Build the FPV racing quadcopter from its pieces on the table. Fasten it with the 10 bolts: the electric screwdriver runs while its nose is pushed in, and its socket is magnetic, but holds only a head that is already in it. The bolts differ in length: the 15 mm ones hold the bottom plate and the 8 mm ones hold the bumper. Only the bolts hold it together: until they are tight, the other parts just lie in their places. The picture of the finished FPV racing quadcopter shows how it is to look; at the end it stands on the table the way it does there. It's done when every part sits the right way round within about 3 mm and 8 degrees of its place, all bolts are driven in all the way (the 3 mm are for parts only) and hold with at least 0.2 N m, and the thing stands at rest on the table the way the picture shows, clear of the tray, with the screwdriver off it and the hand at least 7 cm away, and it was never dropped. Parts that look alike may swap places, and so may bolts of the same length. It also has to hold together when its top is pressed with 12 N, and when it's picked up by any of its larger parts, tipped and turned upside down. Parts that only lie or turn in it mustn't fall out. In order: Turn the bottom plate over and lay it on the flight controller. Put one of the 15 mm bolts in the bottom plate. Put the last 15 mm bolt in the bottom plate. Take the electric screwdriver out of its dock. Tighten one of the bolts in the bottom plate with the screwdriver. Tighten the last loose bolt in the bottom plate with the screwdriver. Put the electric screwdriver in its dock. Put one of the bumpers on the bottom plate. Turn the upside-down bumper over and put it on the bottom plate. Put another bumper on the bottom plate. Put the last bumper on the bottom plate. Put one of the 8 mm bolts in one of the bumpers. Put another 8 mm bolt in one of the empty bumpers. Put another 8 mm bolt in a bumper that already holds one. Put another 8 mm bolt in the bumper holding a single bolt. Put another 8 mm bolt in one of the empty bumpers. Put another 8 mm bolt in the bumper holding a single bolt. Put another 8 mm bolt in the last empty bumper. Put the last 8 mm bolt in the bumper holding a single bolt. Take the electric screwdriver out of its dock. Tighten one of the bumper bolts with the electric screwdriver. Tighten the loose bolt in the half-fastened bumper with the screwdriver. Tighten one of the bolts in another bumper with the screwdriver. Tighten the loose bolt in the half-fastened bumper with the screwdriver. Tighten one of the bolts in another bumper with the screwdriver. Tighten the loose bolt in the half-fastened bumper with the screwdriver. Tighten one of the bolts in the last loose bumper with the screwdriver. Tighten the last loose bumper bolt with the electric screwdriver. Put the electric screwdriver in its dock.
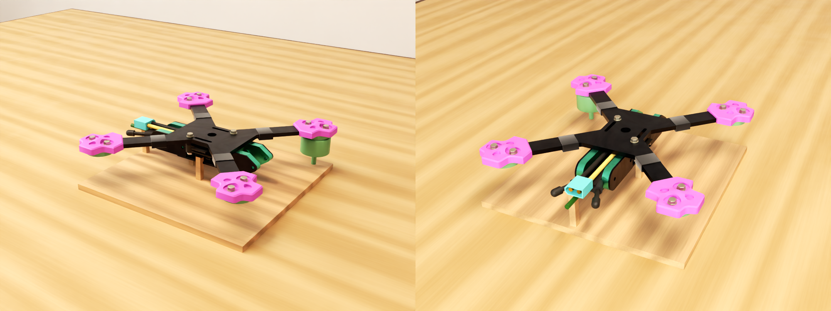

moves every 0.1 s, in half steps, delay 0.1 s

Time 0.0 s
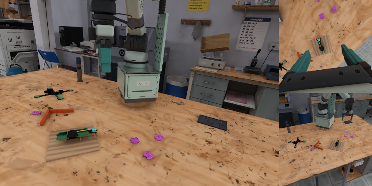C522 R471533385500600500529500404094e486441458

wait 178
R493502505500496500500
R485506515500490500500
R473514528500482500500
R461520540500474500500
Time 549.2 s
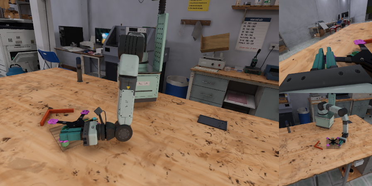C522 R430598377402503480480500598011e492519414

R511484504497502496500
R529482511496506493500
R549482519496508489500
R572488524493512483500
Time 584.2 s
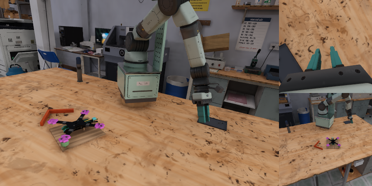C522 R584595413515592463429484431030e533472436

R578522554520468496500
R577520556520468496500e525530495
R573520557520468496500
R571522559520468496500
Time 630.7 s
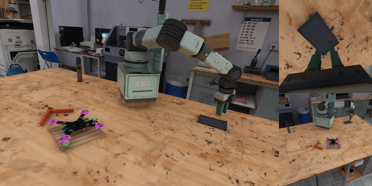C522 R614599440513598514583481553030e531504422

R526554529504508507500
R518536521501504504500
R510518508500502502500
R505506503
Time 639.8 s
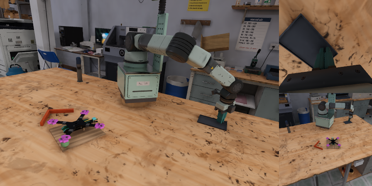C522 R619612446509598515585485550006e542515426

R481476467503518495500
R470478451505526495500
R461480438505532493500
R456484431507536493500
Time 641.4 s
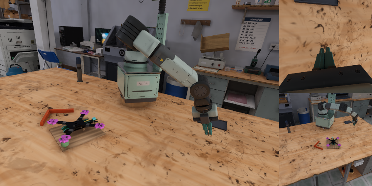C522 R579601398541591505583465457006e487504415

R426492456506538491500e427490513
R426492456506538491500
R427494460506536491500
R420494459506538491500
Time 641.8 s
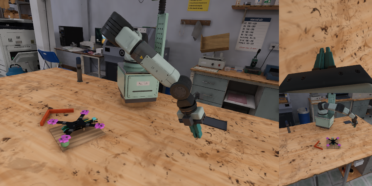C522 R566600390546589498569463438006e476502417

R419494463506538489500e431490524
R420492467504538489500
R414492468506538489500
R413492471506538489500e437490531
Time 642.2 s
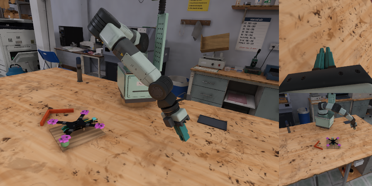C522 R547598381551585486543461419006e459498424

R413494475506538489500
R416494480504538489500
R413496485504538489500
R411494485504538489500
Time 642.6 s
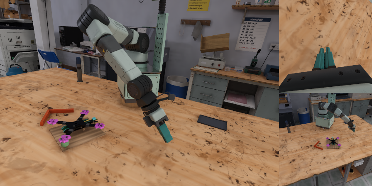C522 R532597377553581477519462410006e451496429

R408492488504538487500
R409492492504538487500
R407496494504538487500
R407498496504536487500
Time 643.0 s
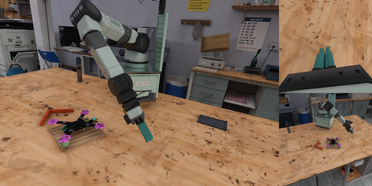C522 R511596374552577463487464408006e439492439

R406498500502536487500
R409498504502538487500
R409496506502538487500e464492544
R408496510501536485500e461494549
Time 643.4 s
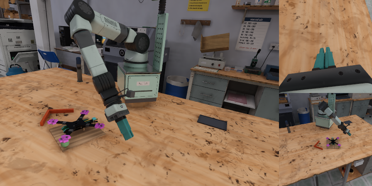C522 R491595374547573451460468414006e430491448

R409494516499536486500e460496553
R410494520499536486500
R411494522499536486500e464496556
R415496523499536486500
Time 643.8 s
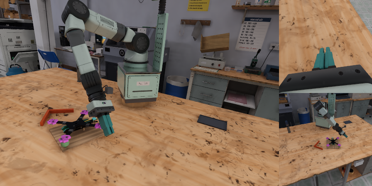C522 R472594377540569439436473428006e421491460

R412496528499536486500
R413496532497536486500
R413496532498536488500
R413498536497536486500
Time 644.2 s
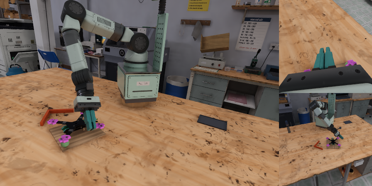C522 R454593383530564429418480447006e415490472

R414498540497536486500
R419498543495536487500
R418496549495536487500
R419496553493536487500e484506571
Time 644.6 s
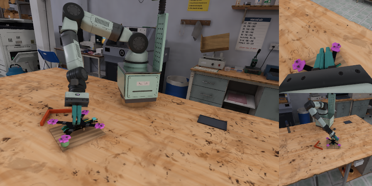C522 R437592392516560422405488471006e410492487

R423498552493536487500
R425504554493536487500
R435506550494532489500
R449506541496524493500
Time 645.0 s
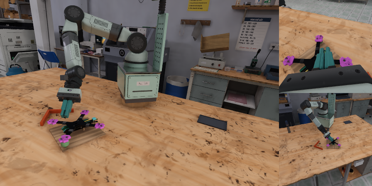C522 R421592403501556417400496496006e407495501

R465504529497516495500
R481504516497510496500e499502515
R493502507500504498500
hold
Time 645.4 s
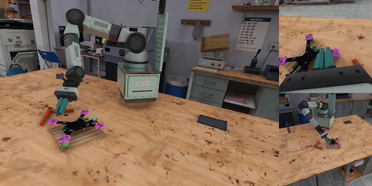C522 R415593408495554416400500506006e407496505

R500500500
hold
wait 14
R498500498
R496502499
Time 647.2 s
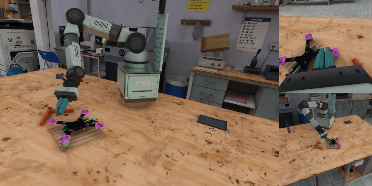C522 R414593408495554416400500506006e407496505

R491504498
R491504498
R489504498
R489504498
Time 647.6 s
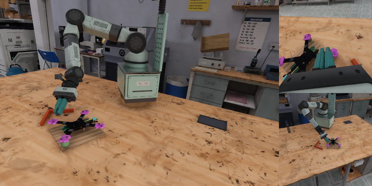C522 R413594407495554416400500506006e407497506

R489504498
R489504498
R489504498
R491504498
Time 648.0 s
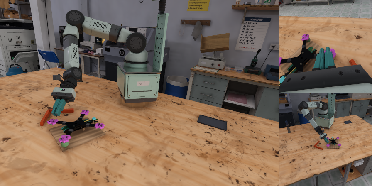C522 R411595407495554416400500507006e406498506

R491504496
R491504496
R491504496
R491504498
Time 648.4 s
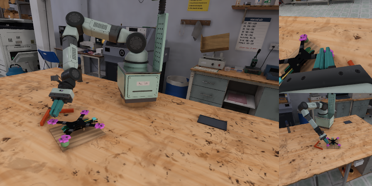C522 R409596406495554416400500506006e406500507

R489504498
R489504498
R491504496
R493504497
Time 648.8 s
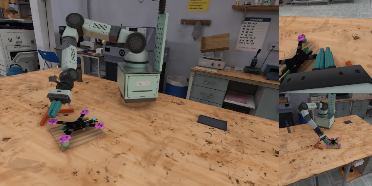C522 R407596406495554416400500506006e406502508

R496506499
R498506500
R500506500
hold
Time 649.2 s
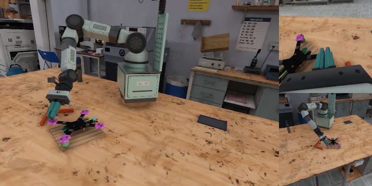C522 R406597405495554416400500506006e405503508

R500502500
R500504500
hold
R500500500
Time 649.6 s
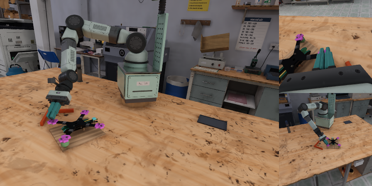C522 R406598405495554416400500506006e405504508

hold
hold
hold
hold
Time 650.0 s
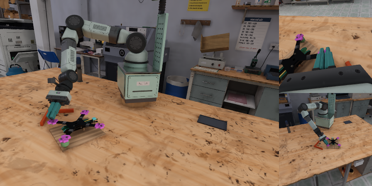C522 R406598405495554416400500506006e405504508

hold
hold
hold
hold
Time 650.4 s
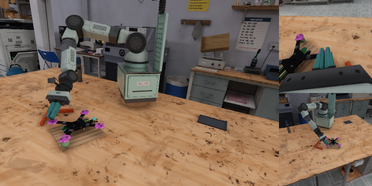C522 R406598405495554416400500506006e405504508

hold
R498502500
hold
hold
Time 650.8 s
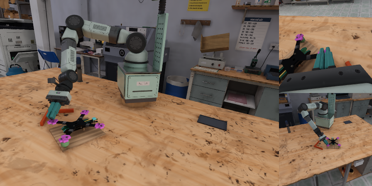C522 R406598405495554416400500506006e405504508

R500502500
R502502498
hold
R504502497
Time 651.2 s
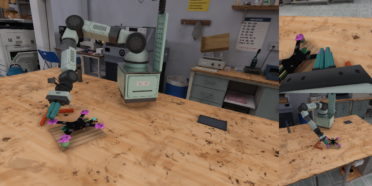C522 R406598405494554416400500507006e405504508

R502502498
R500502498
R498502498
R498502498
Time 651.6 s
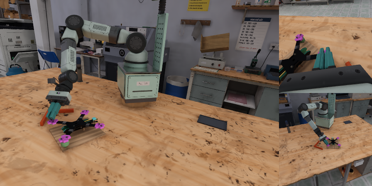C522 R406598405495554416400500506006e405504507

hold
R500500498
R502500498496500501500
R502500500490500502500
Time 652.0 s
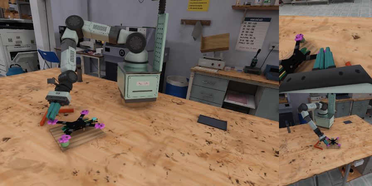C522 R406598405495554416400500506006e405505508

R502500502484500501500
R500500502478500500500
R501500504474500501500
R501500506474500501500
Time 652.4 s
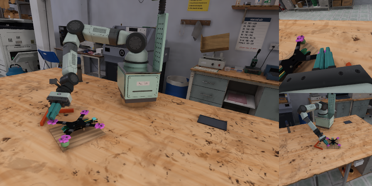C522 R406598405494545411400500507006e405513514

R501502506474500501500e513580553
R499502506476500501500
R499502504480500500500
R499502504486500501500
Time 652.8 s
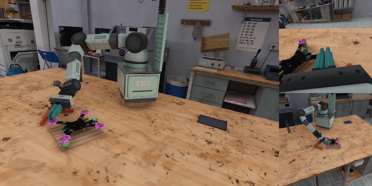C522 R406598406494526404400500507006e407532527

R501502504492500502500
hold
hold
hold
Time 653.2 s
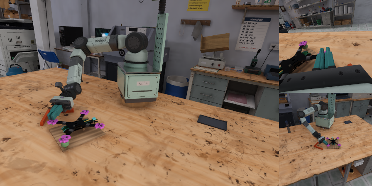C522 R406598407493521402400500507006e408534527

hold
R500502502502500500514
R500502502502500500505
hold
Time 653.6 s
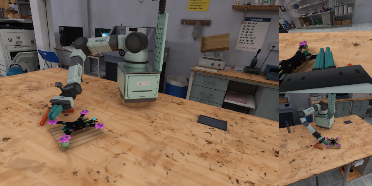C522 R406598407493521402400500507019e408534528

R500502500
hold
hold
hold
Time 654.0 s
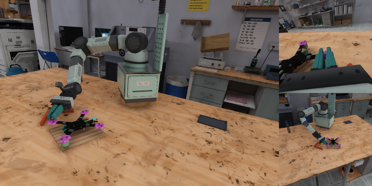C522 R406598407493521402400500507011e408534528

hold
hold
hold
hold
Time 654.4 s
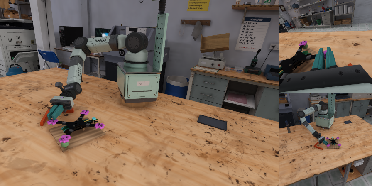C522 R406598407493521402400500507011e408534528

hold
hold
hold
hold
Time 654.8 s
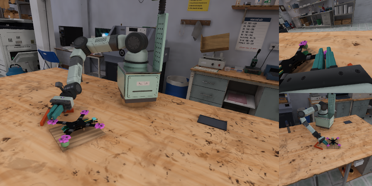C522 R406598407493521402400500507011e408534527

hold
hold
hold
hold
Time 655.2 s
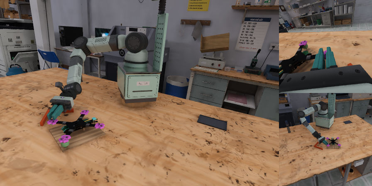C522 R406598407493521402400500507011e408534527

hold
hold
hold
hold
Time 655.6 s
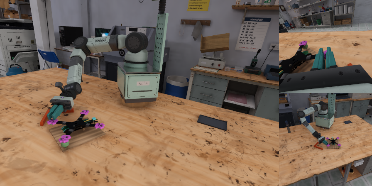C522 R406598407493521402400500507011e408534527

hold
hold
hold
hold
